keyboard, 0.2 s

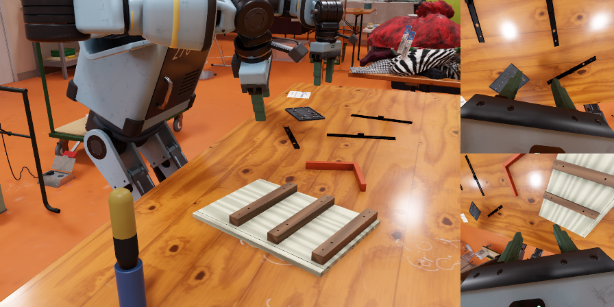R 61 241 882, 15 89 42, -16 44 -88, 62. L 291 314 1411, -2 100 -3, -67 -4 -74, 60. Base. Camera 471, -1 37 93, 100 2 0

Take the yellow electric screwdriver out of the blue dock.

R> a23 r3 s40 k3 q1 j1 L> f1 w10 i1 e1 l1
